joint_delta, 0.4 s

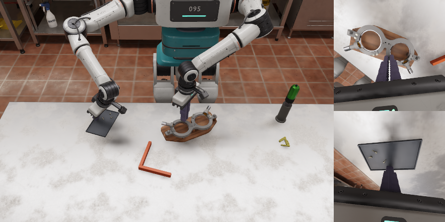R joints 84 56 -107 91 -104 95 -19, 408 -441 19, -26 -39 -88, 83 -55 0, 0. L joints 104 -3 -122 78 -66 63 124, 455 -44 64, -1 0 -100, 80 -60 0, 5. Torso joints 323. Base. Camera 1245 -138 984, -67 2 -74, 2 100 0

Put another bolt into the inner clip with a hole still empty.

R499500500499500499500501 L497499498499498498500501 B500500500
